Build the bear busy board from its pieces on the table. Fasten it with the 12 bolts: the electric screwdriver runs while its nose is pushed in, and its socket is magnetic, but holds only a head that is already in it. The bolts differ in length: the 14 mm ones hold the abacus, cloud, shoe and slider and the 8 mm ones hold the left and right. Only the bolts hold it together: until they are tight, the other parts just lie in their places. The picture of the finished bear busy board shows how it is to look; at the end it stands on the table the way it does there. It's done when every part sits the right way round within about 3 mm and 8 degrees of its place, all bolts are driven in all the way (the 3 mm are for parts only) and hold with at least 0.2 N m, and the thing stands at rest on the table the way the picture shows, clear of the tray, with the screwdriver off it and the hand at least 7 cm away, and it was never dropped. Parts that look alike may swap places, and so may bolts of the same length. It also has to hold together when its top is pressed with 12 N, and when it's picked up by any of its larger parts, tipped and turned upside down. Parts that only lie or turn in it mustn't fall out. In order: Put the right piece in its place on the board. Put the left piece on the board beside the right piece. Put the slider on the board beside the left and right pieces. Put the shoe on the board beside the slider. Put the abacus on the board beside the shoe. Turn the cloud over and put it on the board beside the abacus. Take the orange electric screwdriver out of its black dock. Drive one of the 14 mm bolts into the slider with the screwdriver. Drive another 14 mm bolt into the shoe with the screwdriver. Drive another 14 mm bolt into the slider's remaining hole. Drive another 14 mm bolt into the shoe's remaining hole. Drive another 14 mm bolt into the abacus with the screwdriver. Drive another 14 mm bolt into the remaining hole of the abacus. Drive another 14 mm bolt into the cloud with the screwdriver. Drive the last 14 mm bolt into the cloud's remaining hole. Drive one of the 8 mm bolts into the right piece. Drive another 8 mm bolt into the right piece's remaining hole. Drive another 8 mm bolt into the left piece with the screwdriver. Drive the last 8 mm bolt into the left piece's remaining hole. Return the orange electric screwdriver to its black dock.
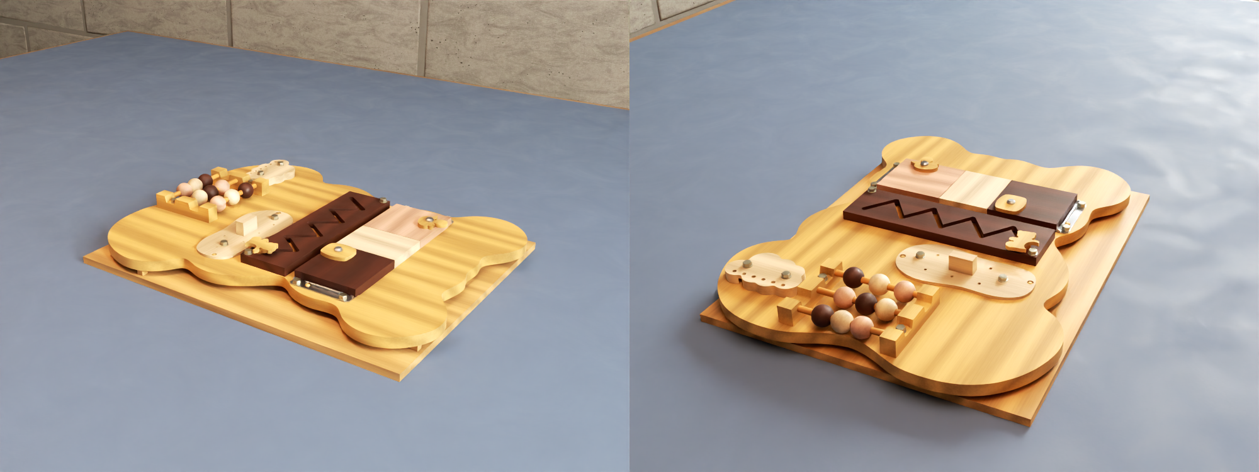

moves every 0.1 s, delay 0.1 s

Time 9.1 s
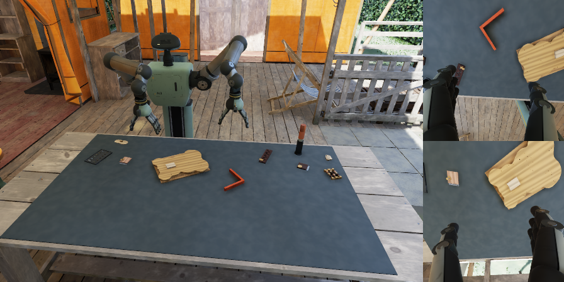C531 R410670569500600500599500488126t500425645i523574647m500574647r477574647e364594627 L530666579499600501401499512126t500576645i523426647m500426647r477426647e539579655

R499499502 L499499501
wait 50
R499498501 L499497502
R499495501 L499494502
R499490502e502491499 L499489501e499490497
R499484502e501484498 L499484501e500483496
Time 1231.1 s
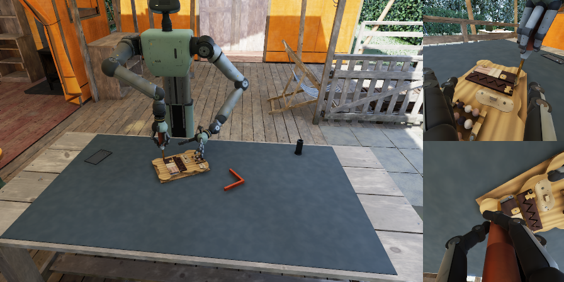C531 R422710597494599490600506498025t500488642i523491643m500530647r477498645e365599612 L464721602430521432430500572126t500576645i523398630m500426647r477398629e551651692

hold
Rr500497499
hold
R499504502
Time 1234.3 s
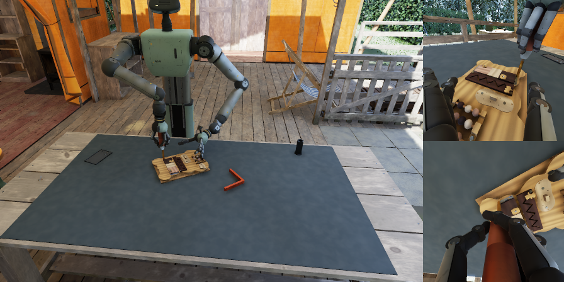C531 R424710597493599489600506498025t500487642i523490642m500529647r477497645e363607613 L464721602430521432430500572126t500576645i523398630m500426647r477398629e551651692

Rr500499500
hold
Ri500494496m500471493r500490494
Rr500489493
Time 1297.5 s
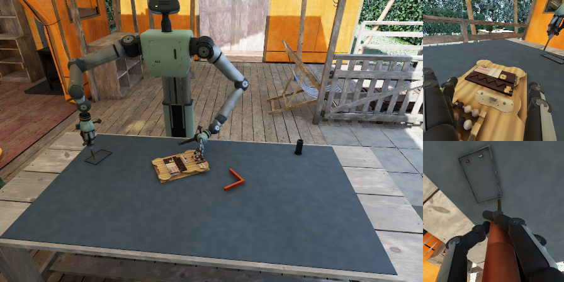C531 R316706594487599493581506441025t500488642i523491643m500530648r477498645e297611661 L463721602430521432430500572126t500576645i523398630m500426647r477398629e552652693

hold
Ri500501501
hold
hold
hold
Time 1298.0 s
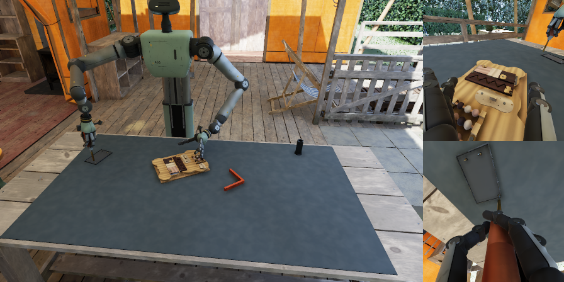C531 R316707594487599493581506441025t500488642i523490642m500530648r477498645e297611661 L463721602430521432430500572126t500576645i523398630m500426647r477398629e552652693

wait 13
Ri500500499
hold
hold
Ri500501501
hold
hold
hold
hold
hold
hold
hold
hold
hold
R500499502
R501501503
R503504504
R504506505499500501500
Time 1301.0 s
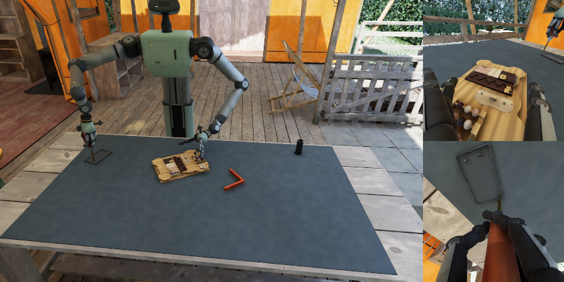C531 R317708594487599493581506441025t500488642i523491643m500530648r477498645e297612661 L463721602430521432430500572126t500576645i523398630m500426647r477398629e552652693

R504507505
R503506503
R502504502
R501502502
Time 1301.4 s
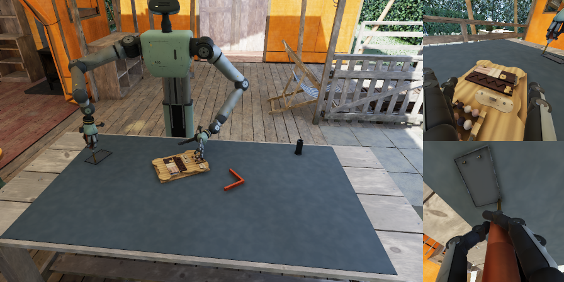C531 R318712595486599492581507441025t500488642i523491643m500530648r477498645e297613661 L463721602430521432430500572126t500576645i523398630m500426647r477398629e552652693

R500501502
hold
hold
hold
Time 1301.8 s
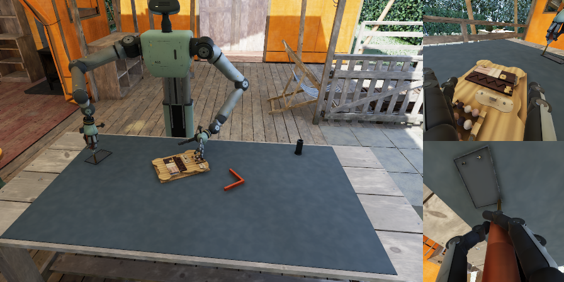C531 R318712596486599492581507441025t500488642i523491643m500530648r477498645e297613662 L463721602430521432430500572126t500576645i523398630m500426647r477398629e552652693

hold
hold
R500499501499499500500
R500499501499496500500
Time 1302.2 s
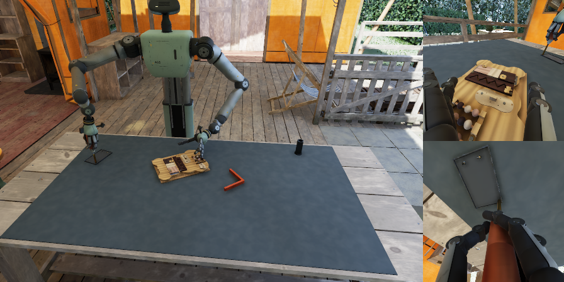C531 R318712596486599492581506442025t500488642i523491643m500530648r477498645e297613662 L463721602430521432430500572126t500576645i523398630m500426647r477398629e552652693

R500499502500493501500
R501499502500492501500
R501499501500492500500r500499500
R501500498500496500500
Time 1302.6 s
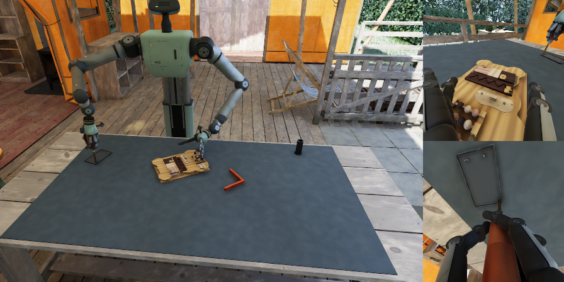C531 R318712596487599490587507451024t500488642i523491643m500530648r477497645e296613663 L463721602430521432430500572126t500576645i523398630m500426647r477398629e552652693

R501499496500502500500
R503499496500505500500r500498499
R504499497499506500500
R504499500499506500500
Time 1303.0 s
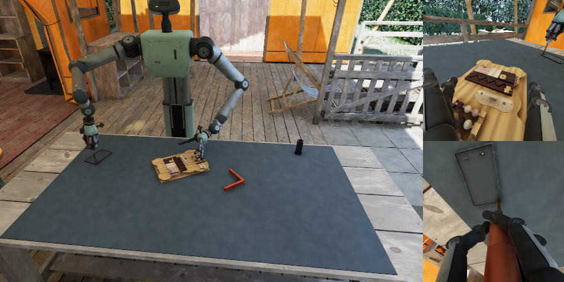C531 R318712595486599491584507447024t500488642i523490643m500530648r477498645e298613661 L463721602430521432430500572126t500576645i523398630m500426647r477398629e552652693

R504499501499504500500
R503499501499502499500
hold
hold
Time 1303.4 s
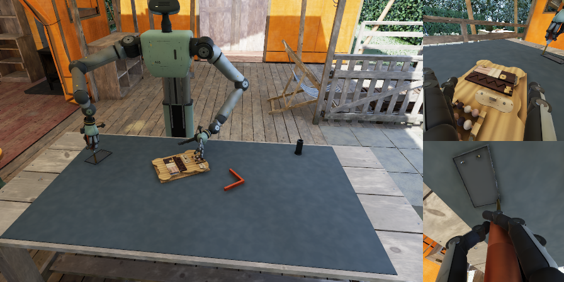C531 R319712595485599492582508443024t500488642i523491643m500530648r477498645e298614661 L463721602430521432430500572126t500576645i523398630m500426647r477398629e552652693

hold
hold
hold
hold
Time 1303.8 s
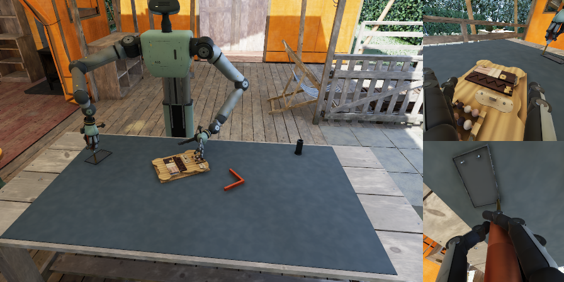C531 R319712595485599492582508443024t500488642i523491643m500530648r477498645e298614660 L463721602430521432430500572126t500576645i523398630m500426647r477398629e552652693

hold
R502499499499499499500
R502499499499497499500
R501498499499493499500
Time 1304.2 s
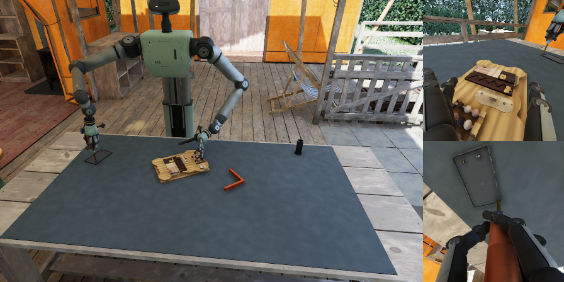C531 R319712595485599492583508445024t500488642i523490643m500530648r477498645e298614660 L463721602430521432430500572126t500576645i523398630m500426647r477398629e552652693

R501498498499489499500
R501497498499488499500
R501495498499488498500
R501493497498490498500
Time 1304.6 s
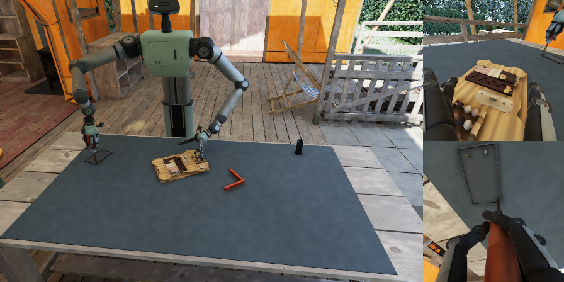C531 R319712594488599490592507460025t500488642i523491643m500530648r477498645e297613662 L463721602430521432430500572126t500576645i523398630m500426647r477398629e552652693

R499492498499494499500
R497490498499497500500
R497490497
R497491498500499500500
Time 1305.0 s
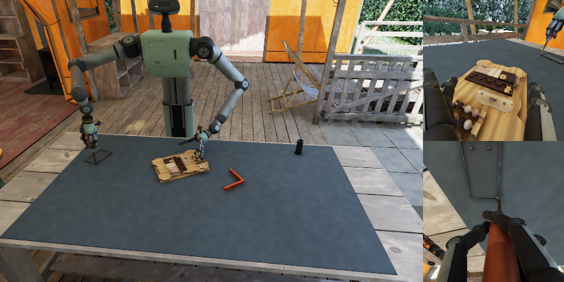C531 R318709592489599487594506466025t500488642i523491643m500530648r477498645e296611663 L463721602430521432430500572126t500576645i523398630m500426647r477398629e552652693

R498493498
R499495499
R500497500
hold
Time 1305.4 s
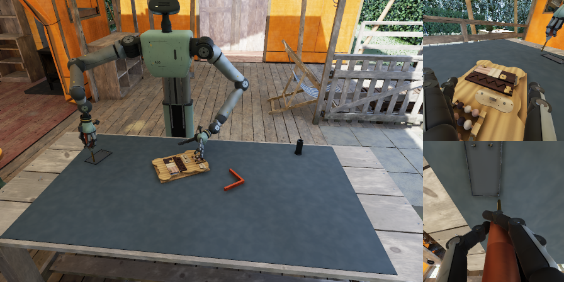C531 R317707591489599488594506467025t500488642i523491643m500530648r477498645e296611662 L463721602430521432430500572126t500576645i523398630m500426647r477398629e552652693

hold
hold
hold
hold
hold
hold
hold
hold
hold
Ri500501501
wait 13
Ri500500499
hold
hold
Ri500501501
hold
hold
R501498502499503499500
R501499505497507498500
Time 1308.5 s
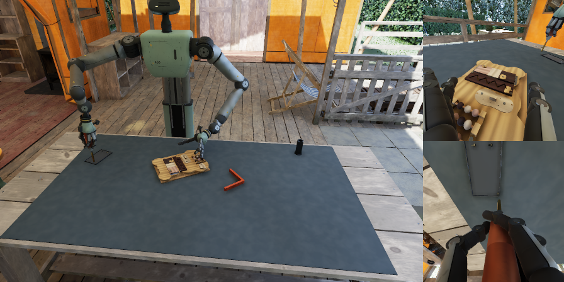C531 R317707591489599488593505465025t500488642i523491643m500530648r477498645e296611663 L463721602430521432430500572126t500576645i523398630m500426647r477398629e552652693

R502501510493515497500
R504503515489525494500
R504505520486532491500
R505505522485535489500
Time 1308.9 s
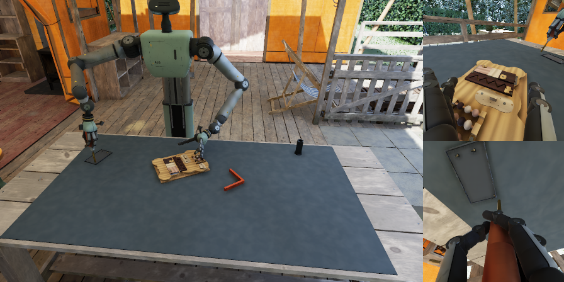C531 R318709597491597476575491435025t500488642i523491643m500530648r477498645e292610674 L463721602430521432430500572126t500576645i523398630m500426647r477398629e552652693

R505506522485537487500
R505506521485537486500
R506507522486536484500
R506507522486535482500
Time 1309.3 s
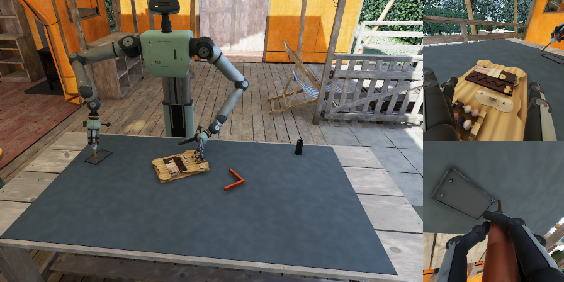C531 R321713605493591460525463411025t500488642i523491643m500530648r477498645e288607688 L463721602430521432430500572126t500576645i523398630m500426647r477398629e552652693

R505506522485535479500
R505505524484536477500
R504506524485535476500
R504507523486533475500
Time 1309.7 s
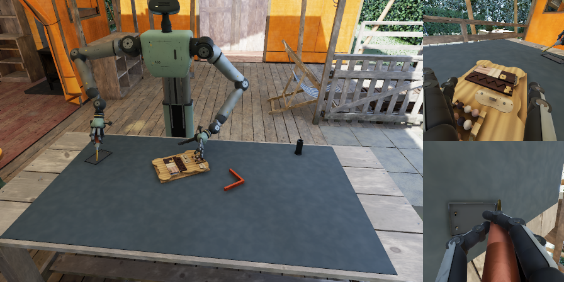C531 R323716615495582443462446425024t500488642i523491643m500530648r477497645e287603698 L463721602430521432430500572126t500576645i523398630m500426647r477398629e552652692

R504507521486530474500
R504506522486529473500
R504506521487527472500
R504508521488526471500e504518500
